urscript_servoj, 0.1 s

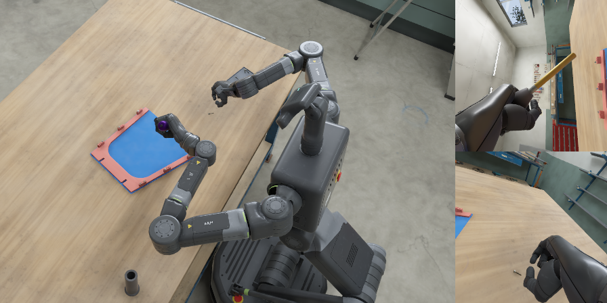R joints 88 65 -88 129 41 -87 112, 485 -277 70, 17 16 -97, 75 -66 3, 0, tips 18 36 106, 18 58 107, 7 44 74, -10 40 66, -21 39 59. L joints 86 38 -81 128 -6 -78 30, 568 85 243, 87 32 -37, -47 74 -48, 0, tips 35 -61 104, 19 -35 71, 5 -34 71, -9 -30 68, -21 -29 66. Torso joints 191. Base. Camera 10 1028 1631, 17 -57 -80, -89 -43 12
servoj([1.5348, 1.1357, -1.5313, 2.2515, 0.7073, -1.5109, 1.9547]) # right
rq_move(255) # right
set_thumb([0.018, 0.036, 0.106]) # right
set_index([0.018, 0.058, 0.107]) # right
set_middle([0.007, 0.044, 0.074]) # right
set_ring([-0.010, 0.040, 0.066]) # right
set_little([-0.021, 0.039, 0.059]) # right
servoj([1.4978, 0.6662, -1.4168, 2.2317, -0.1064, -1.3541, 0.5249]) # left
rq_move(255) # left
set_thumb([0.035, -0.061, 0.104]) # left
set_index([0.019, -0.035, 0.071]) # left
set_middle([0.005, -0.034, 0.071]) # left
set_ring([-0.009, -0.030, 0.068]) # left
set_little([-0.021, -0.029, 0.066]) # left
set_torso([0.191])
set_base([0.000, 0.000, 0.0000])

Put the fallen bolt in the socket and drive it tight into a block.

servoj([1.5349, 1.1371, -1.5313, 2.2566, 0.7053, -1.5136, 1.9578]) # right
set_middle([0.006, 0.044, 0.074]) # right
set_little([-0.021, 0.039, 0.060]) # right
servoj([1.4998, 0.6679, -1.4136, 2.2378, -0.0989, -1.3584, 0.5241]) # left
set_thumb([0.034, -0.064, 0.103]) # left
set_index([0.020, -0.045, 0.059]) # left
set_middle([0.005, -0.042, 0.055]) # left
set_ring([-0.009, -0.040, 0.049]) # left
set_little([-0.022, -0.039, 0.045]) # left
set_base([0.009, -0.001, 0.0000])
